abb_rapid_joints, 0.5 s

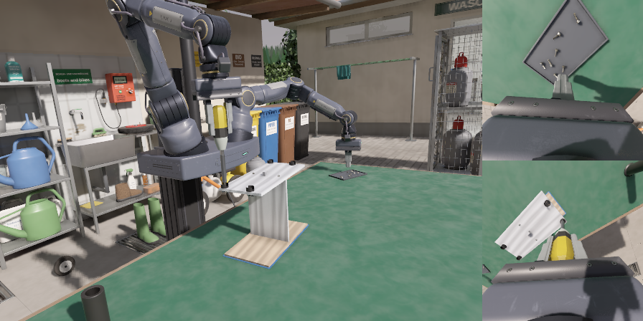R joints 31 14 23 98 -27 68 31, 421 -345 342, 0 0 -100, -49 -87 0, 33. L joints 73 65 52 76 105 -60 -82, 422 547 40, 0 0 -100, -98 -21 0, 0. Torso joints 595. Base. Camera 929 -908 436, -61 76 -23, 79 61 -7
T_ROB_R: MoveAbsJ [30.7,13.8,22.7,98.0,-27.0,68.4,30.8], vmax, fine, tool0;
T_ROB_R: g_MoveTo 32.7;
T_ROB_L: MoveAbsJ [73.1,65.4,52.1,75.9,104.7,-60.3,-82.3], vmax, fine, tool0;
T_ROB_L: g_MoveTo 0.0;
Set_torso [595.3];
Set_base [0.0,0.0,0.0];

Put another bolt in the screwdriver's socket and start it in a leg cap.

T_ROB_R: MoveAbsJ [30.2,14.4,22.7,97.2,-27.2,68.8,31.1], vmax, fine, tool0;
T_ROB_R: g_MoveTo 0.0;
T_ROB_L: g_MoveTo 0.3;
